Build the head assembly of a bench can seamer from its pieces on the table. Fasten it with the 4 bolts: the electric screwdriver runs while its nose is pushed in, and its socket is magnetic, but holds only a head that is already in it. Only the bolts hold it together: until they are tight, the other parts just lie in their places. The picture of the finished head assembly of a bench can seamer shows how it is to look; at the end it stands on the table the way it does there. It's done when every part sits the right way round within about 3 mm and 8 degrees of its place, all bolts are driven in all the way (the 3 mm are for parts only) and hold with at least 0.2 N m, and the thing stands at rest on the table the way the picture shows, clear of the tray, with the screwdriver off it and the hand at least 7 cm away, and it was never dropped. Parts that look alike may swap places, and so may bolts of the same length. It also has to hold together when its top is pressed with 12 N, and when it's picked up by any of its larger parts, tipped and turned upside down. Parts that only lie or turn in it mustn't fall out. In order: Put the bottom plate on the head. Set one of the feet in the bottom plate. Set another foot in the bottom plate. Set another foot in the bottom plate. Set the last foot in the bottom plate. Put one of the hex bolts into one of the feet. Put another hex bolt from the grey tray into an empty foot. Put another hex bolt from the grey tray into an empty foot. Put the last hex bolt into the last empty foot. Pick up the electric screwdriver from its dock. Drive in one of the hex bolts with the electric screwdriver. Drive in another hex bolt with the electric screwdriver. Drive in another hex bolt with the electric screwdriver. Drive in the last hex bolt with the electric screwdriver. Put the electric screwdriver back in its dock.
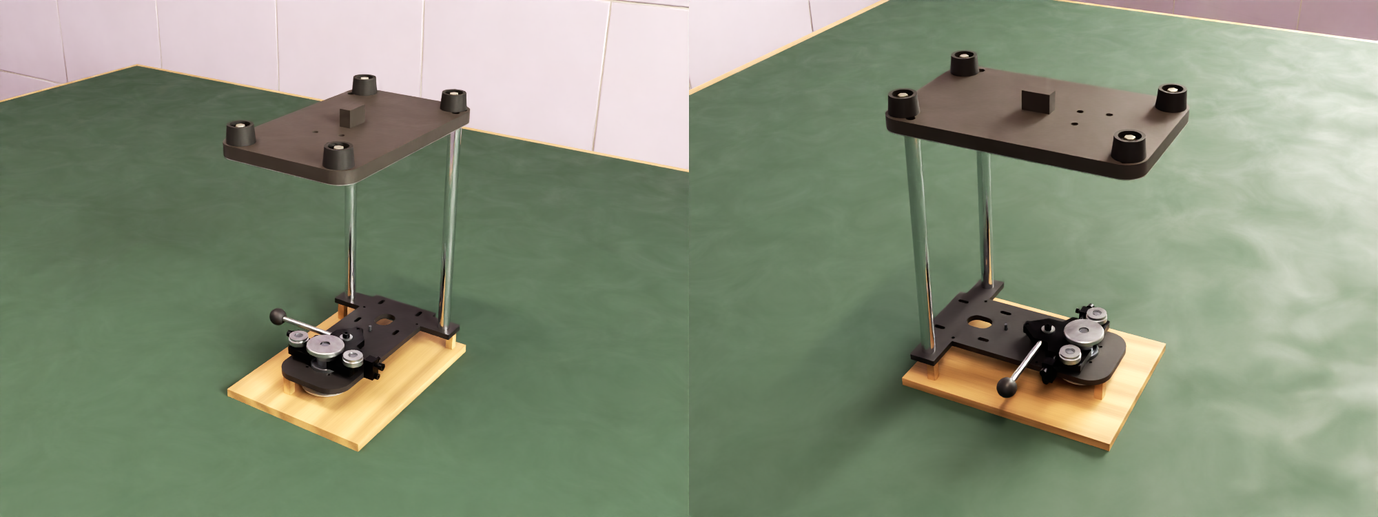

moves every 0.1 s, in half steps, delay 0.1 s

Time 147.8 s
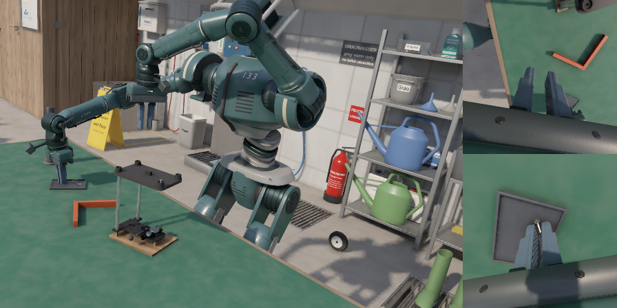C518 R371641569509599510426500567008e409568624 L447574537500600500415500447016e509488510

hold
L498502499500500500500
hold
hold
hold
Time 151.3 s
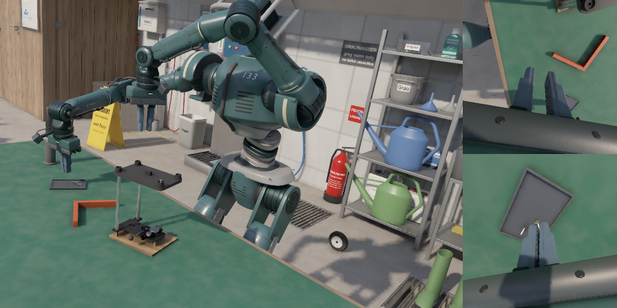C518 R377629568504599510411499545003e408563629 L447575537500600500416500446016e509489510

R554464477491444501500
R556468476489444501500e499480516
R559468475487446500500
R564468472482448498500
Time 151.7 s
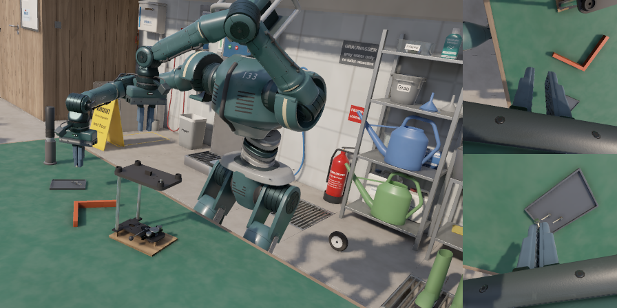C518 R389621563500600504400499504003e408559634 L447575537500600500416500446016e509489510

R565468468475450494500
R569466468468456490500
R571464468461462485500
R569462468456470482500
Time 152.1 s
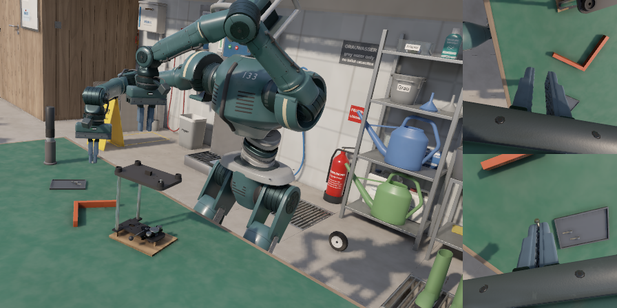C518 R404614557505599486405500468003e409556640 L447575537500600500416500446016e509489510

R567462467454476479500
R565464468451484476500
R562466470450488471500
R560466471451492470500
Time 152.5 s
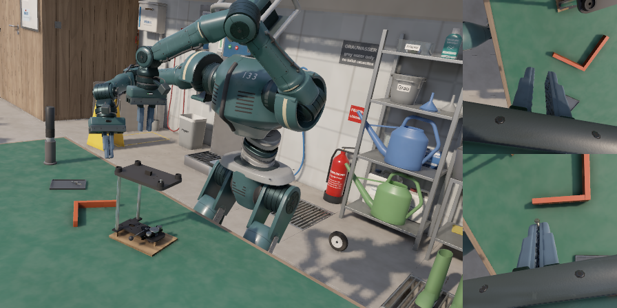C518 R419606550524587457413499450003e412552649 L447575537500600500416500446016e509489510

R555464472449496469500
R553464473449500469500
R550462476451500470500
R549462478451498470500
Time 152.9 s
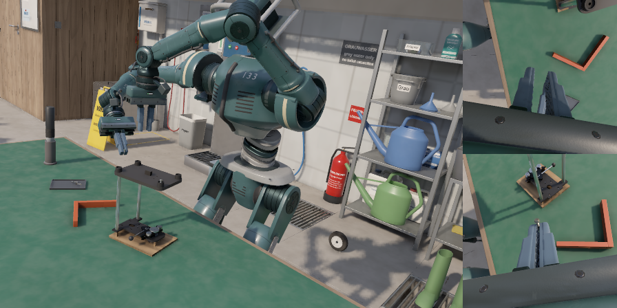C518 R432598544543558431415500447003e416549655 L447575537500600500416500446016e509489510

R549460478452498472500
R545464479458500474500
R537466483463500478500
R528470484471500485500
